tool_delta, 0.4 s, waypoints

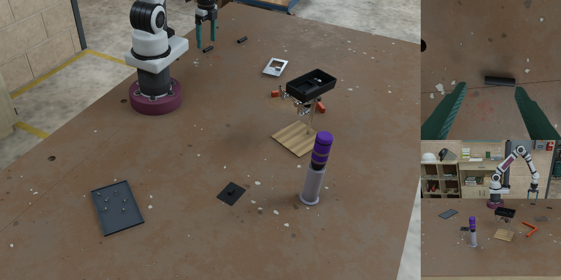R -11 720 1405, 0 100 0, 65 0 76, 68. Camera 767, 0 66 75, 100 -1 0

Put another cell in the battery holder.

R503514520
